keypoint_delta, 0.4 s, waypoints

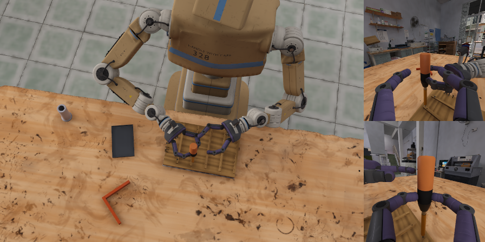R 83 1569 484, 67 -4 -74, -74 0 -67, 22, tips 0 -19 130, 0 19 132. L 126 1527 509, -89 0 -46, -46 1 89, 58, tips 0 37 146, 0 -37 147. Base. Camera 1742, 2 93 37, 100 -2 0

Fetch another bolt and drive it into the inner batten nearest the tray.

R500500500489499491510499510t500512493i500480487 L500499499501504497497504505t500500500i500500500 B500500500
